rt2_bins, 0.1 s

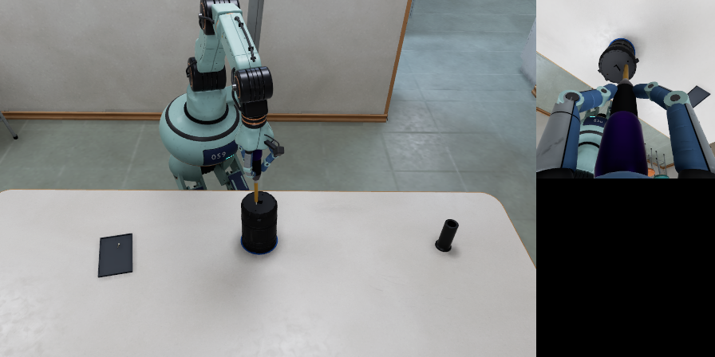R 514 -135 317, -3 2 -100, -36 -93 -1, 21, tips 0 -20 146, 16 9 145, -15 8 145. Base. Camera 1317 -610 1109, -63 40 -66, 53 85 1

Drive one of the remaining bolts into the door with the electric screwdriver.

0 128 127 127 128 128 128 217 128 128 128 128 128 128 128 128 128 128 128 128
